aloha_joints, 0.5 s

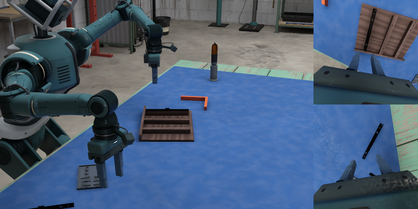R joints 101 69 -93 59 -93 94 9, 482 -593 150, 7 -5 -100, -33 -94 2, 60. L joints 127 39 -121 105 -65 78 65, 442 180 174, 1 0 -100, 16 -99 0, 32. Torso joints 276. Base. Camera 804 -1532 747, -19 91 -37, 98 20 -1
[2.214, 0.686, -2.109, 1.831, -1.129, 1.368, 1.128, 0.29, 1.764, 1.201, -1.629, 1.031, -1.616, 1.639, 0.157, 0.54, 0.276, 0.000, 0.000, 0.000]

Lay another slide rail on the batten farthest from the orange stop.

[2.395, 0.997, -2.110, 1.937, -1.127, 1.601, 0.990, 0.29, 1.680, 1.058, -1.611, 0.649, -1.620, 1.547, 0.599, 0.54, 0.276, 0.000, 0.000, 0.000]
